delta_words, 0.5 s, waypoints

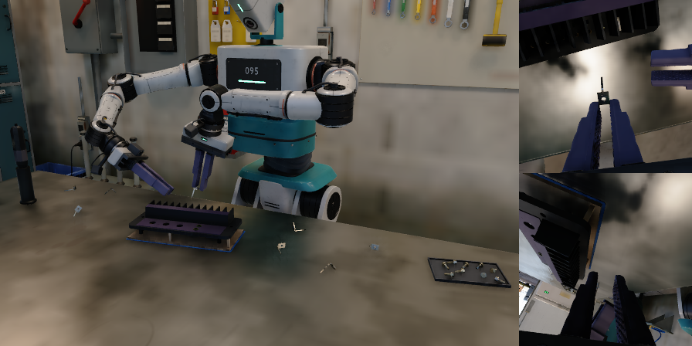R -261 413 1181, 78 56 -29, 18 25 95, 21. L -167 397 1183, -22 95 23, -91 -28 31, 12. Base. Camera 495, 0 29 96, 100 0 0

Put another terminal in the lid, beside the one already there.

R left 86 down 6 away 3 tipnear 16 ccw 22 tipleft 25 open 19 L right 45 up 24 near 66 tipnear 10 ccw 4 tipright 11 close 12 B500500500
